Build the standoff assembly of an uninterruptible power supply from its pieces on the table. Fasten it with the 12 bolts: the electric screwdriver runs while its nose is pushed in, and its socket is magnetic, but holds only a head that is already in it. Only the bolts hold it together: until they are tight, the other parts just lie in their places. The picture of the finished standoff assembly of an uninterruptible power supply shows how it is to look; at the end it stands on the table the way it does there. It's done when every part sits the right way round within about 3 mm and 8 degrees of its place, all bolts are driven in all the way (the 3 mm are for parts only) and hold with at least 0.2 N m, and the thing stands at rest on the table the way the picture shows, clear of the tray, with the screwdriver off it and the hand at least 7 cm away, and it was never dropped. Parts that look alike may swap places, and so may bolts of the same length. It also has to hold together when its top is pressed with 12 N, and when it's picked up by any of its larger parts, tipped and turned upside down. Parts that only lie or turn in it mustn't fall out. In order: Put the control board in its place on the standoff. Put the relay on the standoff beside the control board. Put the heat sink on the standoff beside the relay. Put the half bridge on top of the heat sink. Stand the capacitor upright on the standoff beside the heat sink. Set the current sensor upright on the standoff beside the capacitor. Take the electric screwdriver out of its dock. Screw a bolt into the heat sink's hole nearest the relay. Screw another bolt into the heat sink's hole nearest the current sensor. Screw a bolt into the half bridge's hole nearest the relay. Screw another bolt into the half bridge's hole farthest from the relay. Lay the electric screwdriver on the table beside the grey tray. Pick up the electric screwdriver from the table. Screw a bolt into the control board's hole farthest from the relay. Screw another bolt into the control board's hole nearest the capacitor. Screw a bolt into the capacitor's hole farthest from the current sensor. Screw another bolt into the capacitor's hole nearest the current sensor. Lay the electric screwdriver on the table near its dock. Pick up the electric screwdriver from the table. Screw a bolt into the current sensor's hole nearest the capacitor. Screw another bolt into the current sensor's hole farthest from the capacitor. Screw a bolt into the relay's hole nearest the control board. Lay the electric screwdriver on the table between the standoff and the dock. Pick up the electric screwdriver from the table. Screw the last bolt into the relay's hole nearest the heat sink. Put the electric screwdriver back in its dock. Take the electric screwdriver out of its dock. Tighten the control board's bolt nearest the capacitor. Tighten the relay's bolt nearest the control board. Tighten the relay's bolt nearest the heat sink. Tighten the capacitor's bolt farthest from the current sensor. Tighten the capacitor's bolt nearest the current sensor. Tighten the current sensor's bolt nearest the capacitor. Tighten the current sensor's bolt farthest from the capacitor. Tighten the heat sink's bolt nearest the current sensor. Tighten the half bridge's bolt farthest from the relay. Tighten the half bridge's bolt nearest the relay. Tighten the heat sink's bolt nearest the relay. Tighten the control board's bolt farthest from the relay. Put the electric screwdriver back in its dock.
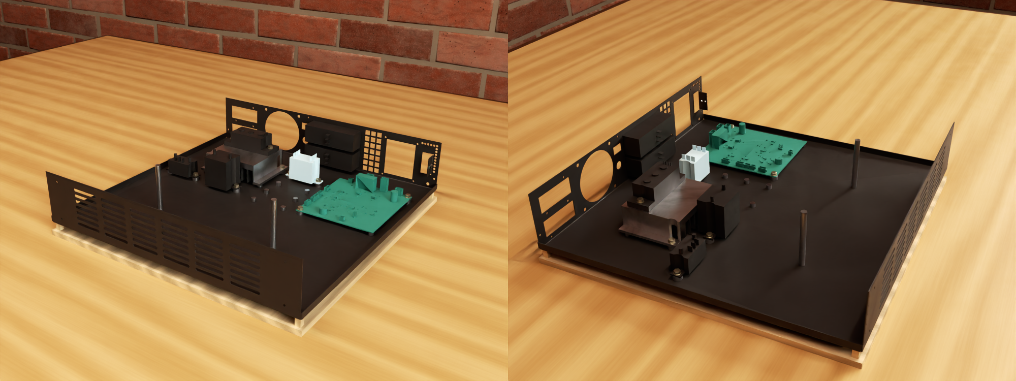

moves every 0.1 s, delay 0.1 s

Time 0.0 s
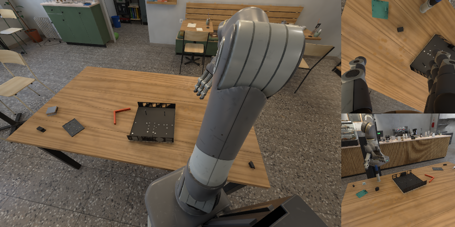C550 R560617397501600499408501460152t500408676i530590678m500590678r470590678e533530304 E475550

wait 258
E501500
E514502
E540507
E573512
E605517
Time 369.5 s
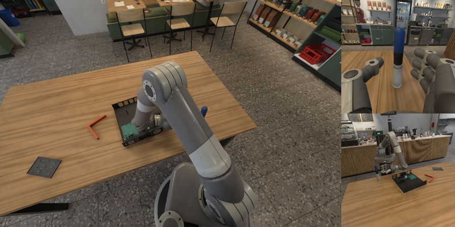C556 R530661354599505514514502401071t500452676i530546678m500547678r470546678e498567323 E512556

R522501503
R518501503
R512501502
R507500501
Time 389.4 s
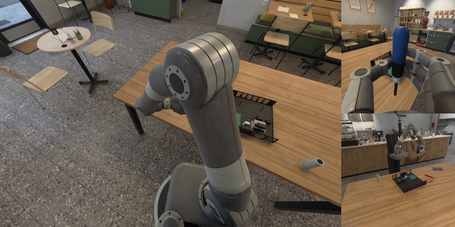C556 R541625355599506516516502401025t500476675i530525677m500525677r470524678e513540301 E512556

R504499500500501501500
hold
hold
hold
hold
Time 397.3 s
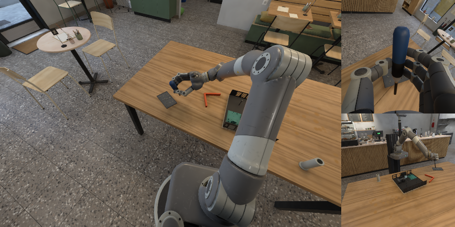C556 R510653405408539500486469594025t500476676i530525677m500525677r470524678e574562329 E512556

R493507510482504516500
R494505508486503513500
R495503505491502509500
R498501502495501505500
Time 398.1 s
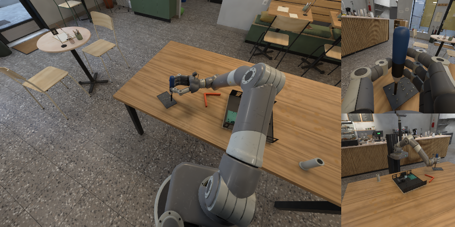C556 R506656410401511499499499600025t500476676i530525677m500525677r470524678e579581339 E512556

hold
hold
hold
hold
hold
hold
hold
hold
hold
hold
hold
hold
hold
hold
Rr500487496
hold
Ri500488496
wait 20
Rt500524490
hold
hold
hold
hold
hold
hold
hold
hold
hold
hold
hold
hold
R501500500
R502503503
R503506505
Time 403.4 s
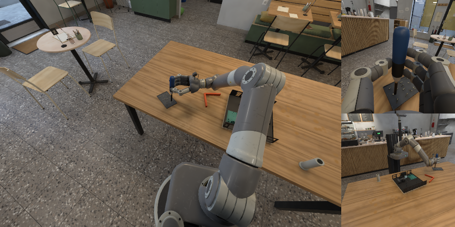C556 R507657411401511499499499600025t500476676i530525677m500525677r470524678e579582339 E512556

R504508506
R505508505
R503507503
R501504501
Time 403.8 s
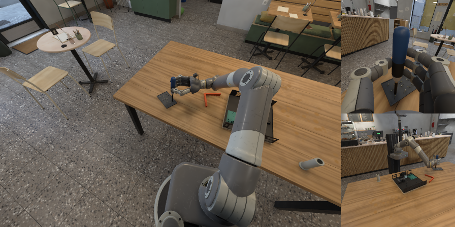C556 R508661413401511499499499600025t500476676i530525677m500525677r470524678e579586340 E512556

R500502500
R501501500
hold
hold
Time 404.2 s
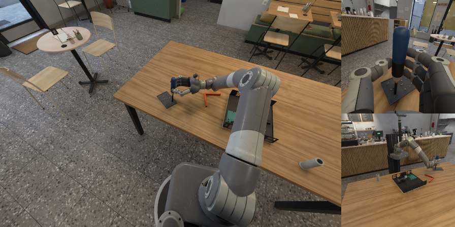C556 R509661413401510499499499600025t500476676i530525677m500525677r470524678e579587341 E512556

R500501499
hold
hold
R501501499500498500500
R503500497500494500500
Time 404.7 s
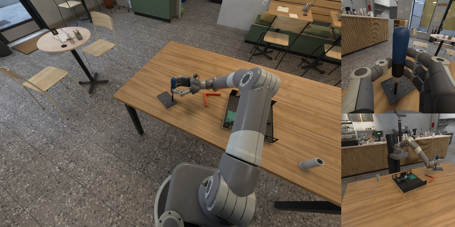C556 R509661413401510499499499600025t500476676i530525677m500525677r470524678e580587341 E512556

R504500494500488500500
R505500492500485500500r500486495
R507500494499487500500
R508500496499492500500
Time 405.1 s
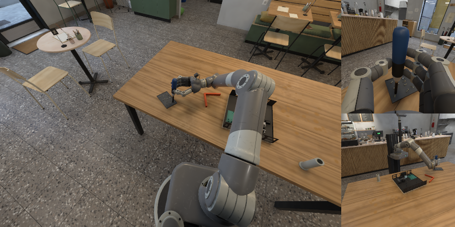C556 R510661410402510484484498599025t500476676i530524677m500525677r470524678e579593343 E512556

R507500497
R506499497
R505497498
R502495500
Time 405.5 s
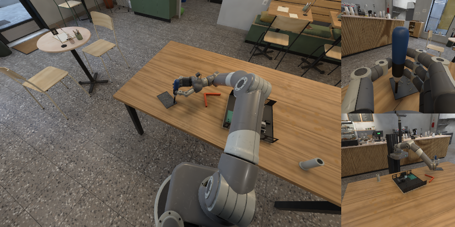C556 R513661409403510477477499597025t500476676i530524677m500525677r470524678e580596344 E512556

R496492499501500497500i500489497
R488490496503500493500
R478491491507501486500
R468495487510502480500
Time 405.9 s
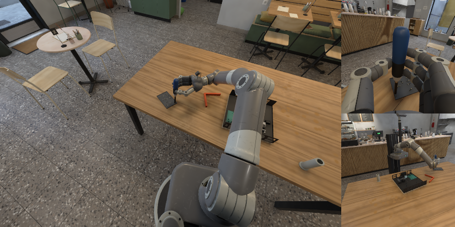C556 R512659408404515477477498597025t500476676i530525677m500525677r470524678e578590342 E512556

R464500484511502476500
R464505484512502473500
R466510485513502472500
R466515484513502472500
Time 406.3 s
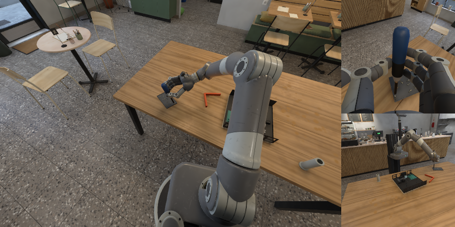C556 R495661401418555487478489597025t500476676i530525677m500525677r470524678e557559331 E512556

R467520485513502472500
R469524487513501471500
R473527489513501472500e454485481
R476528492512501475500e459494487
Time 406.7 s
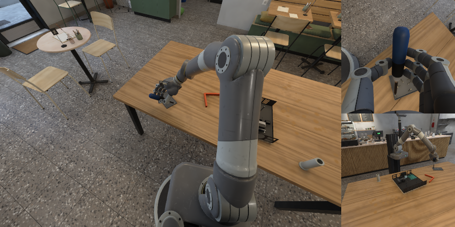C556 R483669396443582500474482595025t500476676i530525677m500525677r470524678e540550323 E512556

R482526495510501480500
R488520497506501488500
R495514498503500494500
R501509500
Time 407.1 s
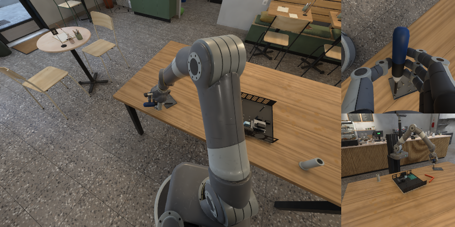C556 R475681394469594513470477593025t500476676i530525677m500525677r470524678e524549319 E512556

R500506499
hold
R500500499500500500500i500488496
hold
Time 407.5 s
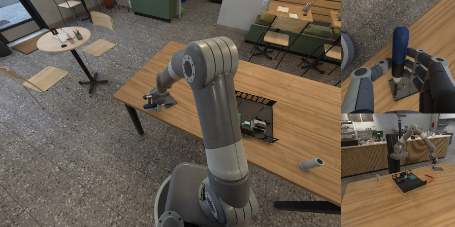C556 R475684393471595514469477592025t500476676i530525678m500525677r470524677e522550319 E512556

R500500500
Rr500487496
hold
hold
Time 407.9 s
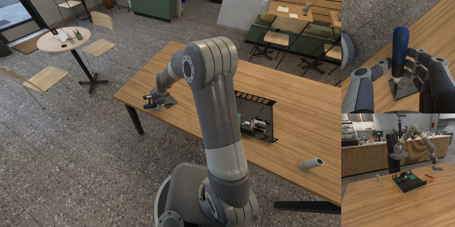C556 R475684393471595514469477592025t500476676i530525678m500524677r470523677e522550319 E512556

hold
hold
hold
hold
hold
hold
hold
hold
hold
hold
hold
Ri500487495
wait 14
R501499500
R504500499
R507501498
R507500498m500488497
R506499500
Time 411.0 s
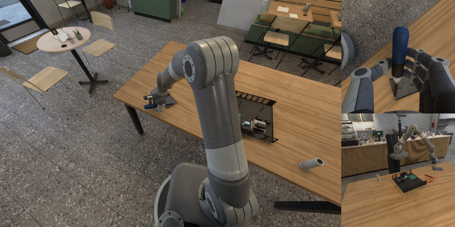C556 R476684393471595514469477592025t500476676i530525678m500525677r470524677e523549319 E512556

R504499501
R503500501
R503501501
R503501502
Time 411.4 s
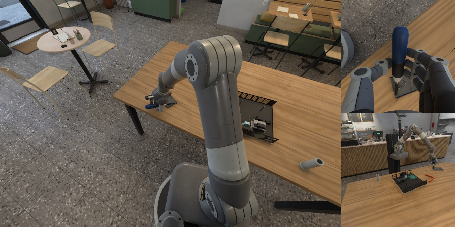C556 R478684393471595514468477592025t500476676i530524677m500525677r470524677e524549319 E512556

R503502501m500488496
R502502500
R503501500
R503501501
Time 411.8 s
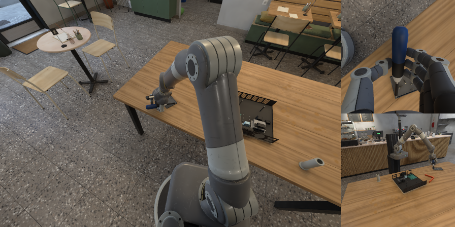C556 R479685394471595514468477592025t500476676i530524677m500525677r470524677e524550320 E512556

R504501502
R504501502
R504501502r500487497
R504501502
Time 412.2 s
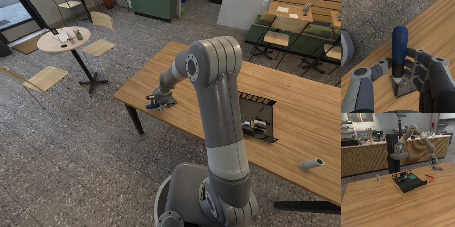C556 R479685394471595514468477592025t500476676i530524677m500524677r470524677e525550320 E512556

R505501502
hold
R504500502
R504500503
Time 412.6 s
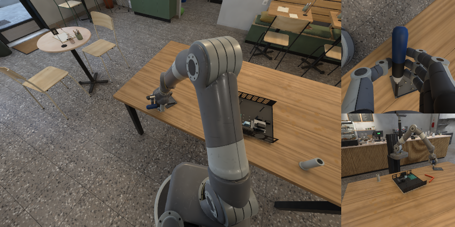C556 R479685394472595514468477592025t500476675i530524677m500525677r470525678e525550320 E512556

Rr500486496
R504500502
hold
hold
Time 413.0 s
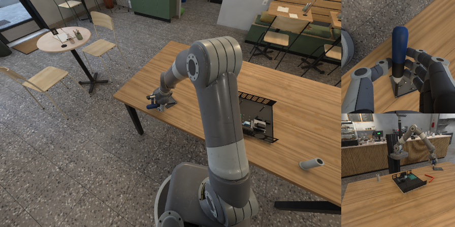C556 R480685395471595514468477592025t500476675i530525677m500525677r470524678e525550320 E512556

R502498500
R500495499
R499494500
R497493501
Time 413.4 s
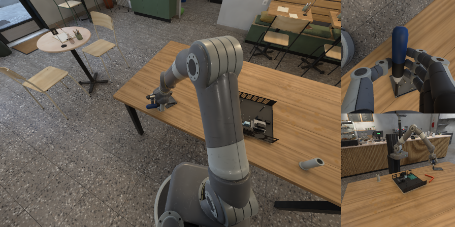C556 R479684394471595514469477592025t500476676i530524677m500525677r470524678e525550320 E512556

R497493500
R498492500500500501500
R499491502
R500489504
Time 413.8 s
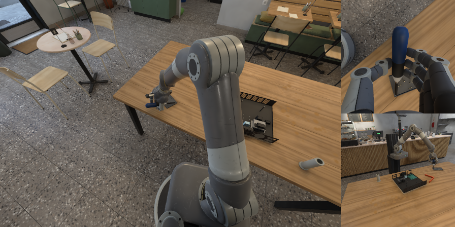C556 R478681395470595514469477592025t500476676i530524677m500525677r470524678e525549319 E512556

R501487503
R502488502
R501492502
hold
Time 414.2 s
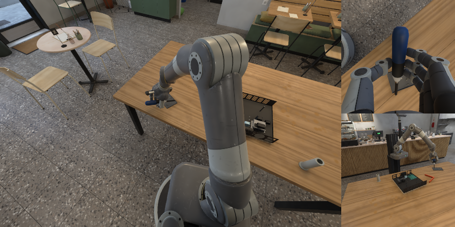C556 R478677396470594514469477592025t500476676i530524677m500525677r470524678e525547317 E512556

R500499500
hold
hold
hold
hold
hold
hold
hold
hold
hold
hold
Ri500488496
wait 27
R503497500500499499500
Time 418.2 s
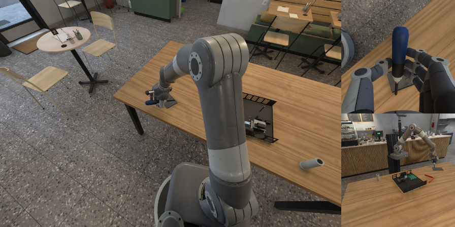C556 R478677396470594514469477592025t500476676i530524677m500525677r470524678e526547317 E512556

R507494500500497498500
R515490500501494495500
R524487499501490491500
R534485498501486488500
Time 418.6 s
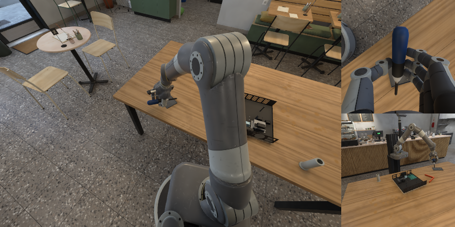C556 R485673396476596512459479589025t500476676i530524677m500525677r470524678e526545315 E512556

R543486498500482485500
R548487498499480484500
R550488497498480483500
R550488496497479483500
